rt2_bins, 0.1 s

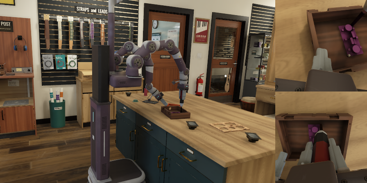R 510 -198 156, 0 0 -100, -2 -100 0, 31. L 447 -53 68, 60 -38 -71, -53 -85 0, 0. Base. Camera -629 -1669 554, 43 88 -19, 90 -43 3

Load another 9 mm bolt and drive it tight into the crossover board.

0 128 128 128 128 128 128 254 128 128 128 128 128 128 255 128 128 128
